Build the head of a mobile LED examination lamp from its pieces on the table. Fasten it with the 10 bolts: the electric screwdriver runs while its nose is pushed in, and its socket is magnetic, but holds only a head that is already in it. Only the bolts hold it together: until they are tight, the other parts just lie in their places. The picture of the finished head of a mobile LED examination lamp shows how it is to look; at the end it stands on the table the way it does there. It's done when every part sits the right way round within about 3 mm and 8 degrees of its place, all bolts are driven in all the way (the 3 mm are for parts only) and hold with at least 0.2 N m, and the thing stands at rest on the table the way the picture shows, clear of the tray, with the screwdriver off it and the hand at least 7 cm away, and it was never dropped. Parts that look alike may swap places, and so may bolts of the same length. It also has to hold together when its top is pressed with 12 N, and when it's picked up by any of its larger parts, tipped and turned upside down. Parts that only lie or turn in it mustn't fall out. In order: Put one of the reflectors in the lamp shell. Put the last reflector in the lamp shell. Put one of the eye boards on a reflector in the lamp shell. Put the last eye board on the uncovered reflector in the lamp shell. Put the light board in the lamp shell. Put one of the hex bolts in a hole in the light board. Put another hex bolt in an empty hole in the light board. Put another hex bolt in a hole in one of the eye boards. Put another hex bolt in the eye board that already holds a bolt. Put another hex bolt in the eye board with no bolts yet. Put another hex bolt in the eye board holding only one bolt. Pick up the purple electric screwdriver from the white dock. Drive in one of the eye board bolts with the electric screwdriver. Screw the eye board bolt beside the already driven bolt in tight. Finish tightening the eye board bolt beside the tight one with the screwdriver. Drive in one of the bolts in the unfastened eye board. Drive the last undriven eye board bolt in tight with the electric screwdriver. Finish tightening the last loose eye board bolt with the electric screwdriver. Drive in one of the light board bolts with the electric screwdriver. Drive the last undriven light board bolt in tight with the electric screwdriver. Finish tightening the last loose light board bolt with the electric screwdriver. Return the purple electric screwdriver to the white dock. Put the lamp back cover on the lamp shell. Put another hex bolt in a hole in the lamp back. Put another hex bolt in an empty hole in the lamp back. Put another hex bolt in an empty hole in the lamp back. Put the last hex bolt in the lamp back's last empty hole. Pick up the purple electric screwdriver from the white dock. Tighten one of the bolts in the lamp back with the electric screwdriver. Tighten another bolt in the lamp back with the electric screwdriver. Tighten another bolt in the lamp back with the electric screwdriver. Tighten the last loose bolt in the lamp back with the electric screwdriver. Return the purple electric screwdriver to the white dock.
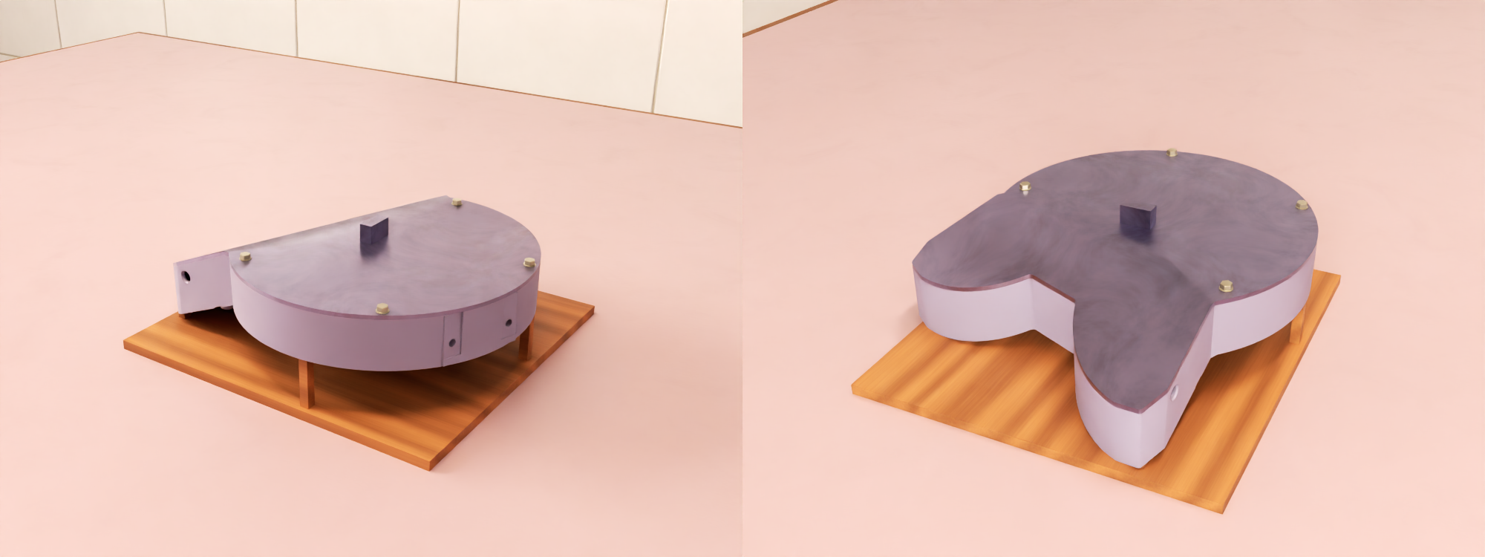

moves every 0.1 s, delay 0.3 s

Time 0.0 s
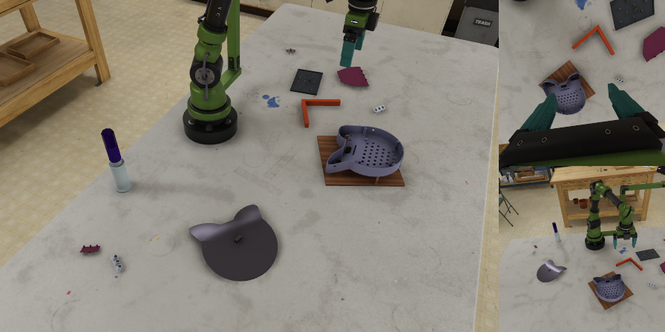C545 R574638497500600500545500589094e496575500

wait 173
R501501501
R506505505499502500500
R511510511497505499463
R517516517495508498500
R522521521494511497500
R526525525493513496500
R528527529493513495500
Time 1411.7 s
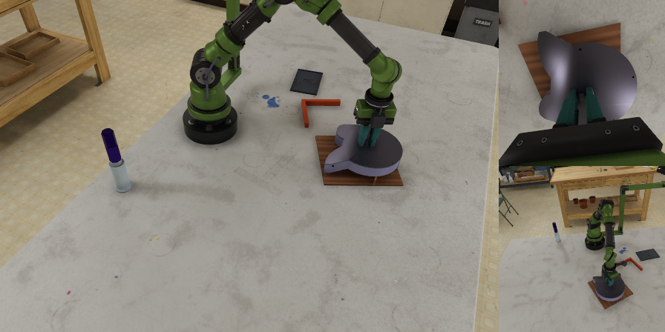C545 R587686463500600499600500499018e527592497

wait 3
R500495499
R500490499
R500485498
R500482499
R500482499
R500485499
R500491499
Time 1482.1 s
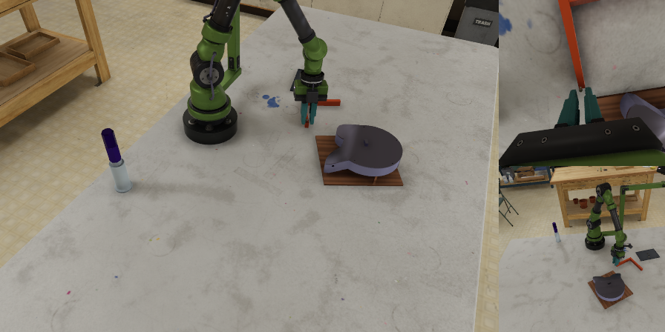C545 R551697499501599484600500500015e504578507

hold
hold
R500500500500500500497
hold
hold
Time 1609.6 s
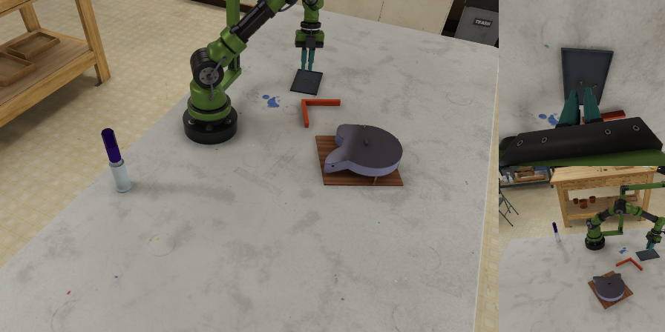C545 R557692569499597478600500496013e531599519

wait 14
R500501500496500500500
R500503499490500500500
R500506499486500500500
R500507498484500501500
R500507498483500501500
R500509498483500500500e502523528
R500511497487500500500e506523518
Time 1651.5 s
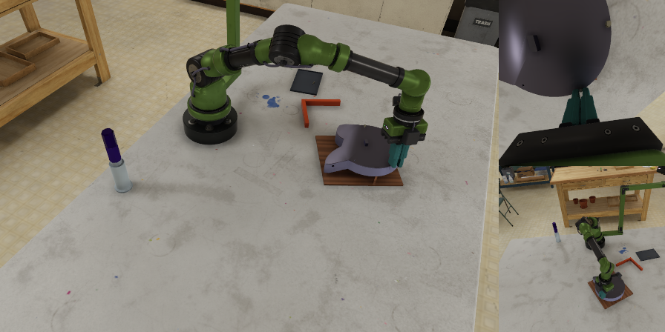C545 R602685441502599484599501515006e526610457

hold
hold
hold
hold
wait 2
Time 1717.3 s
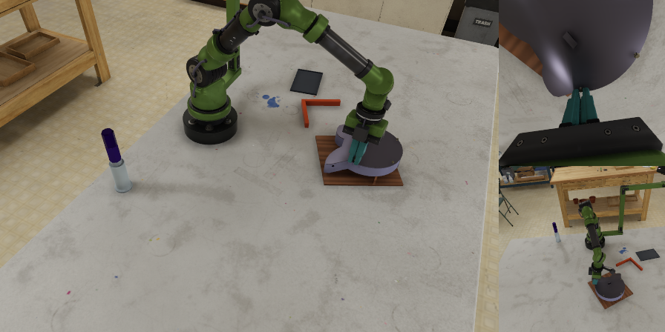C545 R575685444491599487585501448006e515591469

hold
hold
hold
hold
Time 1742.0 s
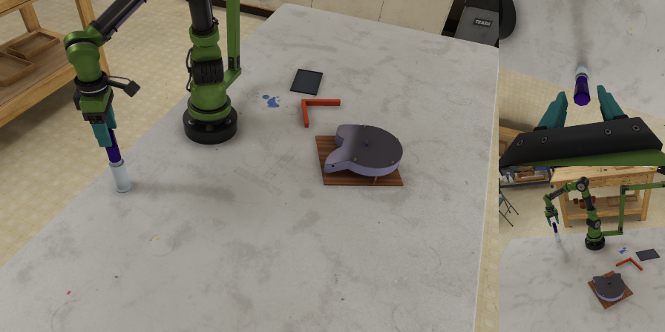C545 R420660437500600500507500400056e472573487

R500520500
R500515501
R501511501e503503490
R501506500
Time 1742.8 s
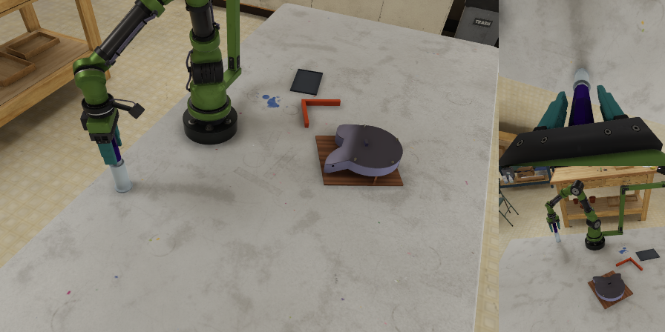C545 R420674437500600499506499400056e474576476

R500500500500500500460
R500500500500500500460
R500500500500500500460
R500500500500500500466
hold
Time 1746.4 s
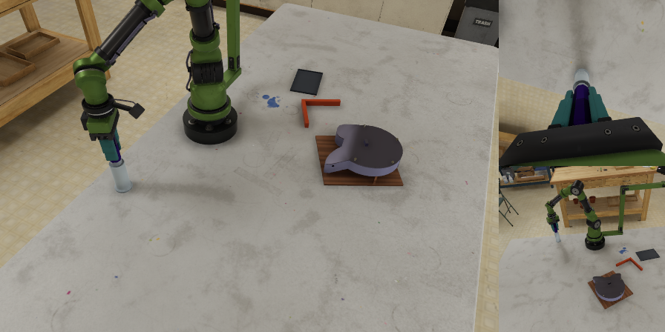C545 R420674437500600499506499400028e474576477

R499457500
R500452500
R505452497500498500500
R514455492500494500500
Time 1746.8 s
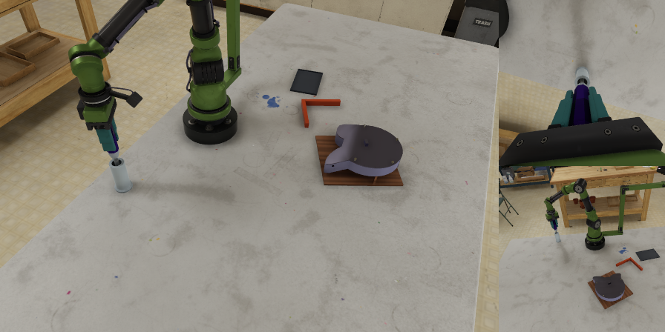C545 R420664437500600500506500400028e474574484

R525465486500489500500
R535479482500485500500
R541490480500482500500
R543497481500482499500
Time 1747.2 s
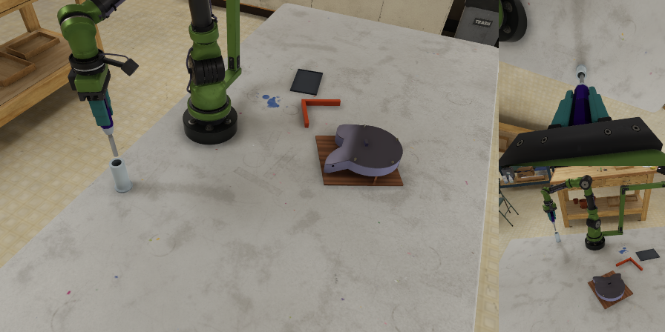C545 R423643436500600499510499400028e471572495

R544500483500482499500
R545501485500482500500
R545500487500482500500
R544500489500482500500
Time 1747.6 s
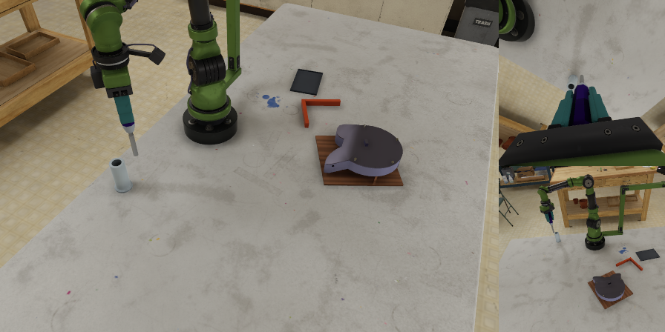C545 R439638427500600500534500406028e471572498

R545500492500481499500
R546500496500481499500
R548499499500482500500
R549500501500482500500
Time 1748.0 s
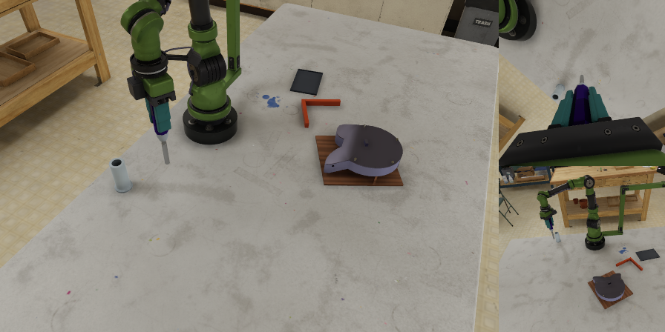C545 R459638421500600500559500419028e472572498

R549501504500482500500
R549501508500483499500
R549500512500483499500
R549498515500484500500
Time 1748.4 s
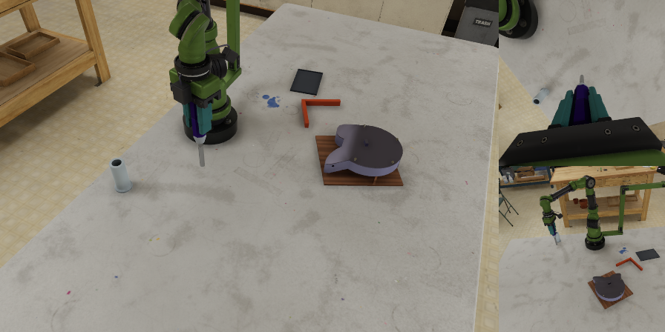C545 R480638420500600500579500439028e473572497

R548498517500484500500
R547500519500484500500
R548501520501485499500
R548500521501485499500
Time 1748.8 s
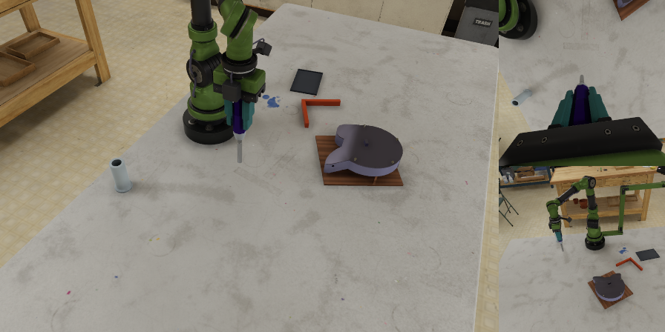C545 R502639425500600500592500462028e475572497

R548500521500484500500
R549502520500483500500
R550502518500483499500
R551501516500483499500
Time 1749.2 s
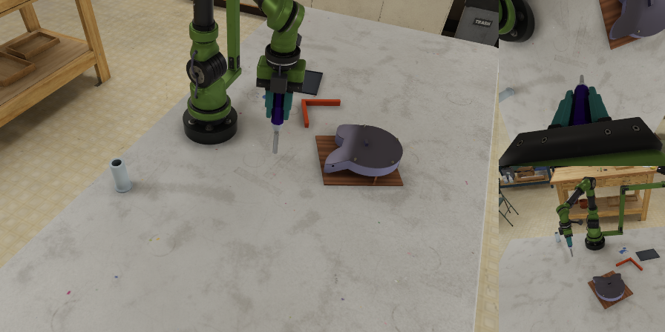C545 R523639434500600501599500485028e478572496

R552500512501483500500
R551501508501482500500
R547504506500483499500
R544508505500484499500
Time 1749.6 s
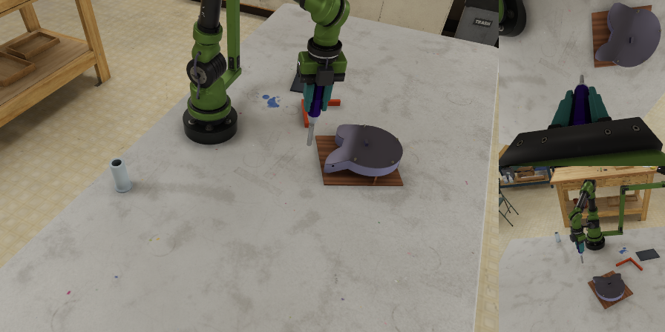C545 R546640441500600500599500511028e488574492

R536514503500487500500
R524520502500491500500
R513521502500495499500
R505518500500498499500
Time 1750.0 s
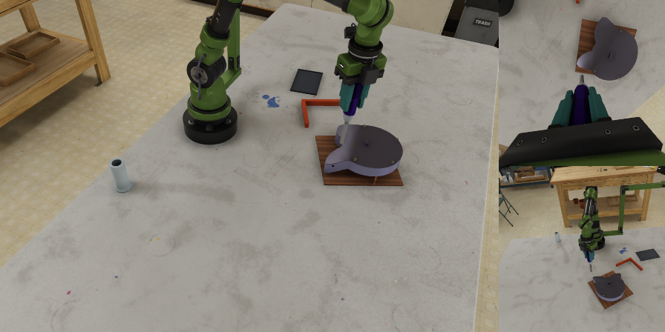C545 R567642444500600501593500536028e503578487

R501513499
hold
hold
hold
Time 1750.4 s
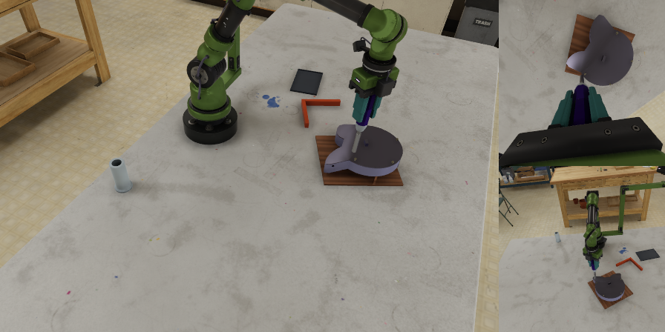C545 R574650445500600501590500544028e509582485

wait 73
R501500500
R504500503499500502500
R509500506497500503500
R510503506497500503500
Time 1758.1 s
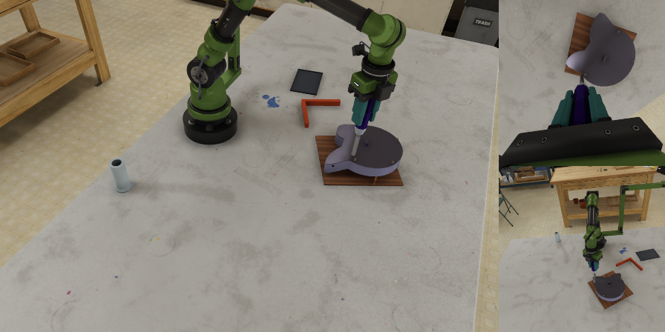C545 R574652445500600501590499544028e509582485

R509505506497500502500
R506506503
R502506501
R500504500
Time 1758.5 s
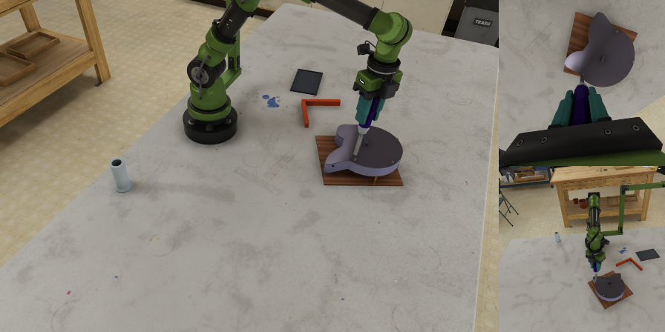C545 R577653447496600498590504544028e512583485

R500501500
hold
hold
hold
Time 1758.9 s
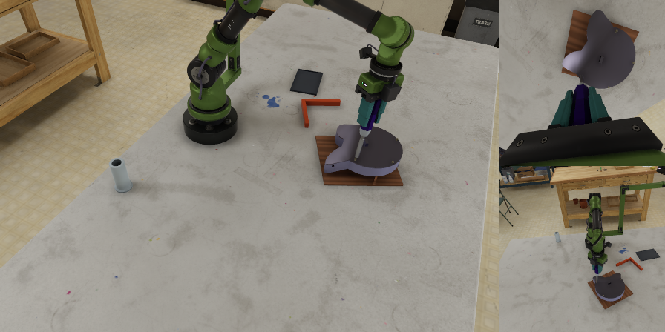C545 R579656448496600497590505544028e514584486

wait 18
R500499500500500501500
R501499499
R501499499501500501500
R500500499501500501500
hold
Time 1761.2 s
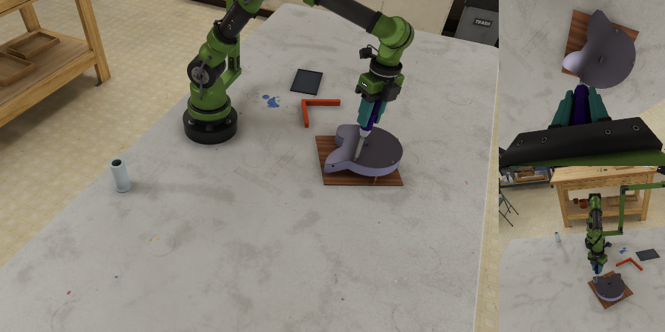C545 R579656448495600497590506544028e514584485

hold
hold
hold
hold
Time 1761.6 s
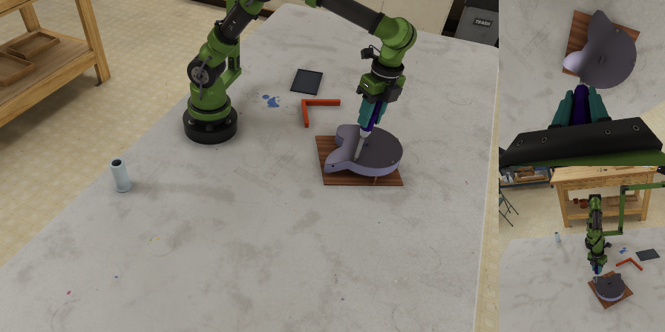C545 R579656447494600498589507544028e515585485

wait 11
R500500500
R500501500
R500502500
hold
R498501499501500499500
R497501498501500498500
R496501498502500497500
R497501498502500497500
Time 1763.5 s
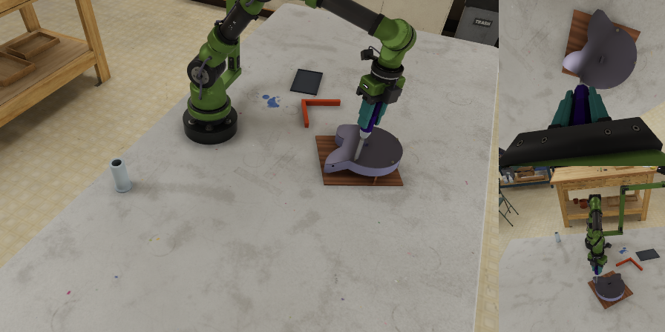C545 R579656447494600498589506544028e515585485

R498501499502500498500
hold
hold
hold
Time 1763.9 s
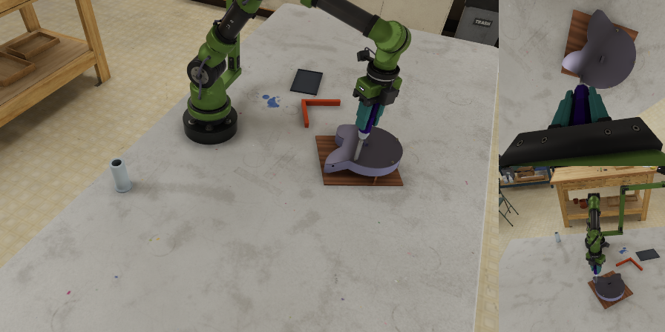C545 R577657446498600500590502544028e512584484

hold
hold
hold
hold
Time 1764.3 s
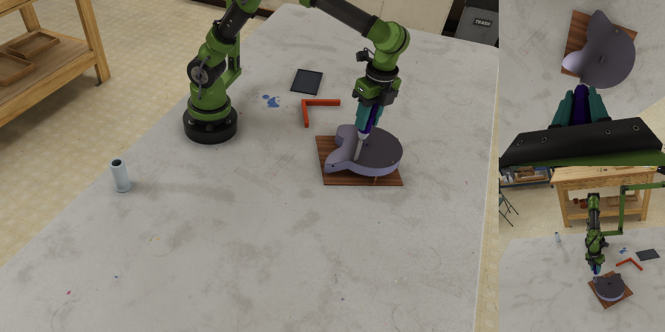C545 R577657446499600501590501544028e512583484

hold
hold
hold
hold
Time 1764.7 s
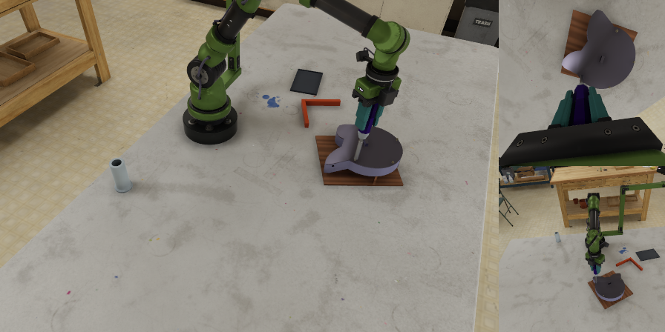C545 R577657446499600501590501544028e512583484

hold
hold
hold
hold
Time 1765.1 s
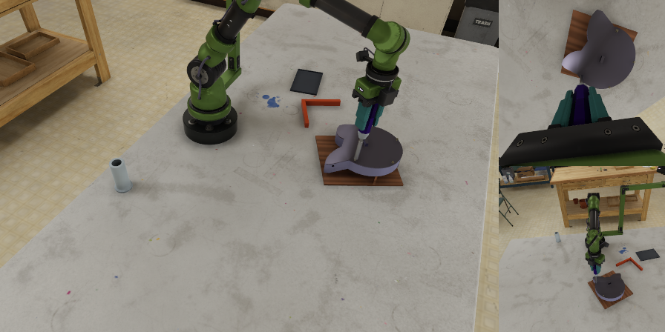C545 R577657446499600501590501544028e512583484

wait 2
R500502500
hold
R499503500
hold
R498502499
hold
R498502499
R498502500
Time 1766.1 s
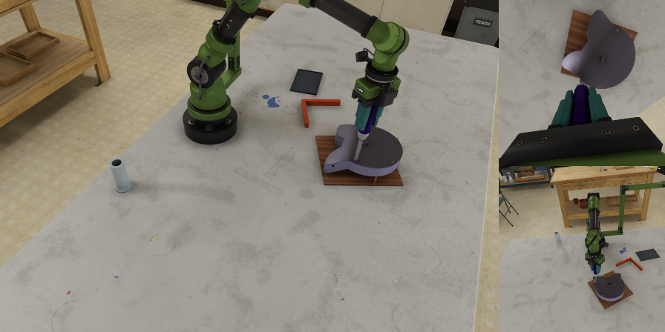C545 R577657446499600501590500545028e512583484

R498501499
hold
R500502500
hold
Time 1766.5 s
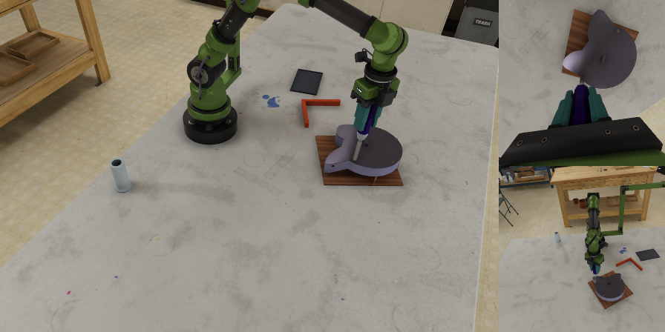C545 R576657446499600500590501545028e512583484

R501502501
hold
hold
hold
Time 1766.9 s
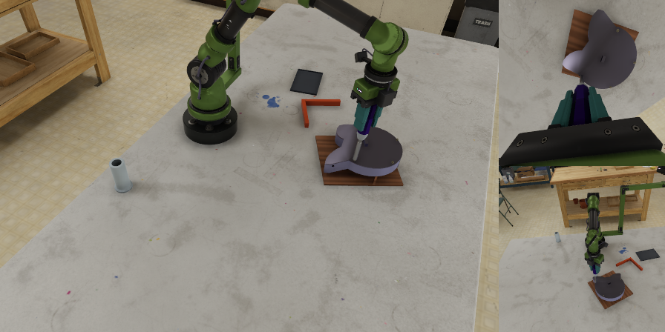C545 R576657446499600501590501545028e512583484

hold
hold
hold
hold
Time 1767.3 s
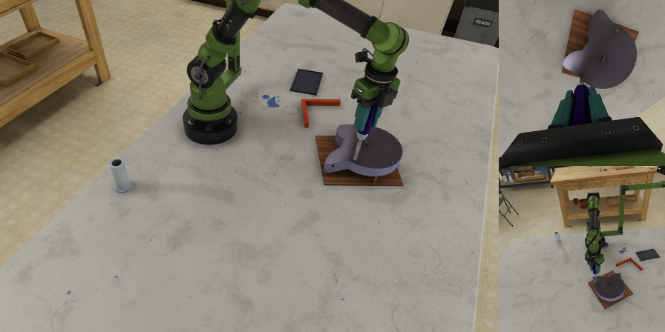C545 R577657446498600501590501544028e512583484

hold
hold
hold
hold
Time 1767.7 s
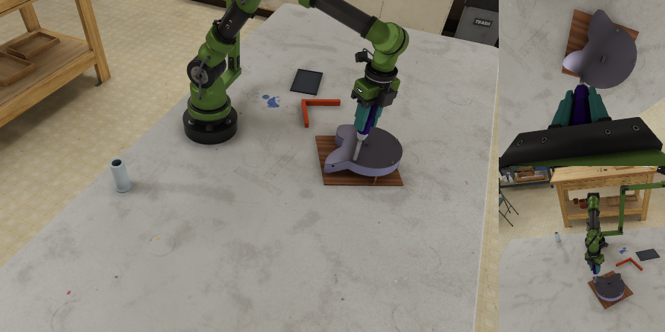C545 R577657446498600501590501544028e512583484

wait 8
R501504501
hold
R500504501
hold
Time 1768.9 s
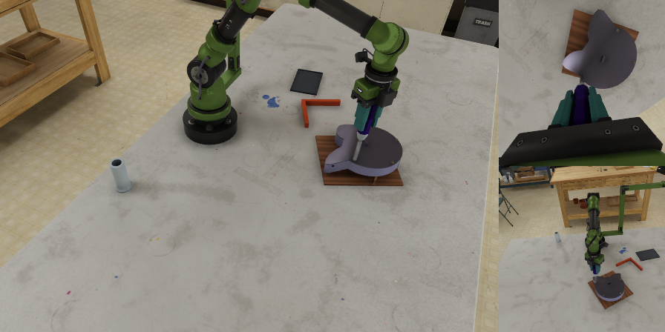C545 R577657446498600501590501544028e512583484

hold
hold
hold
R500501501
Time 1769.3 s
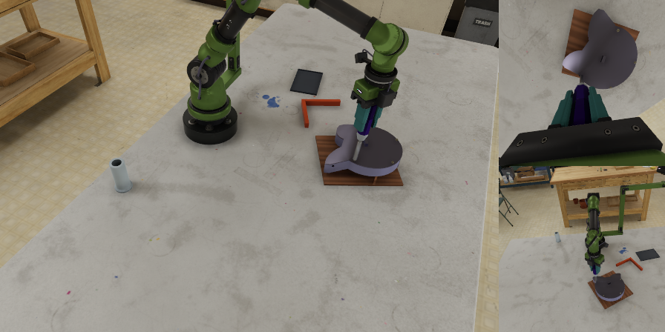C545 R576657446499600500590501544028e512583484

R500500501
R500500501
hold
hold
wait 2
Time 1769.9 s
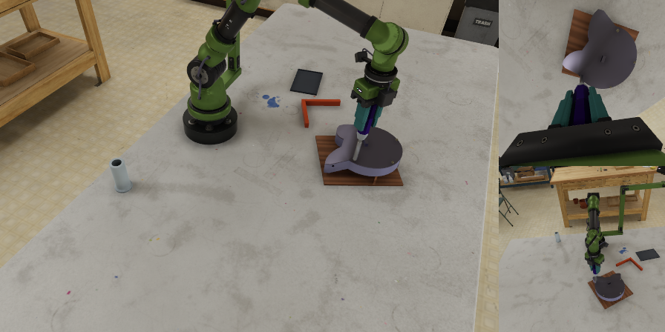C545 R576657446499600500590501544028e512583484

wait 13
R500502501
R500504501
R500505501
hold
R497504499502500496500
R491503495506500491500
R491502495506500492500
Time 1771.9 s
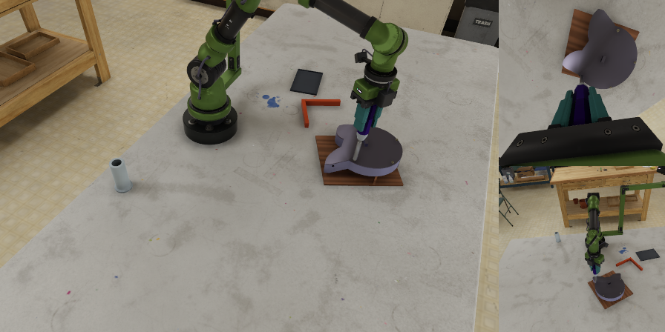C545 R576657446499600500590501544028e512583484

R496503498503500496500
R502502498502500502500
R507502496505500508500
R510503497504499511500
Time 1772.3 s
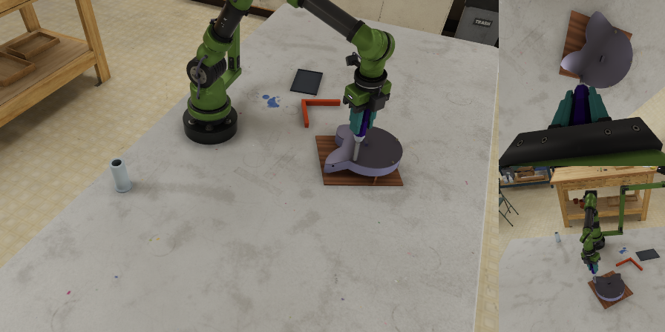C545 R574658444509599506589489544028e507581483

R512504500500499512500
R510503505495499510500
R507502509491499507500
R503501511489500503500
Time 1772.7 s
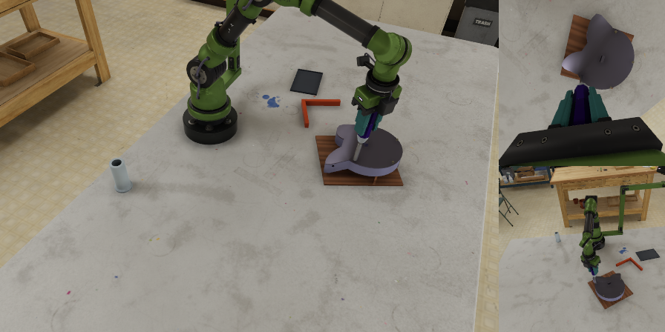C545 R577658443498599511590497544028e513586480

R498502511489500498500
R493502509491499493500
R489502506494499490500
R488502501499500489500
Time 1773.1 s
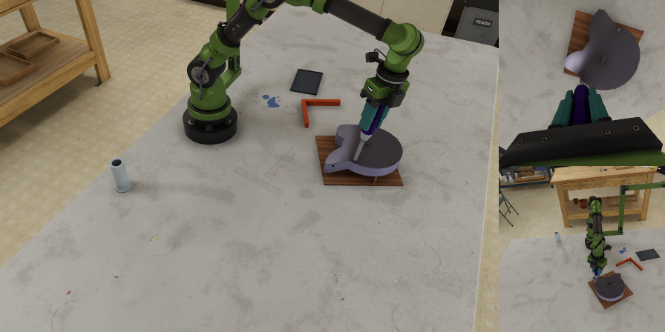C545 R579658447489599497589511544028e519588483

R489502496504500490500
R496502493507500496500
R505501493508500506500
R508500495506500509500
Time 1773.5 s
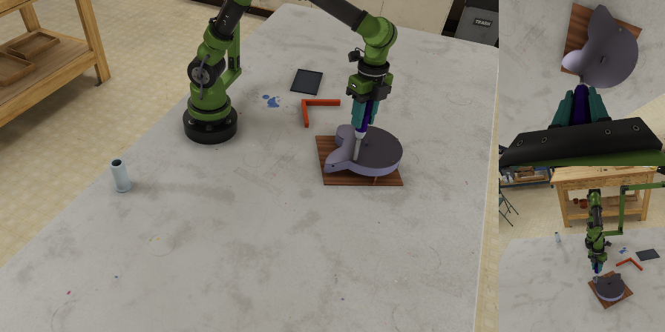C545 R575658449505600491589500545028e508580489

R504500498
R500499500
hold
hold
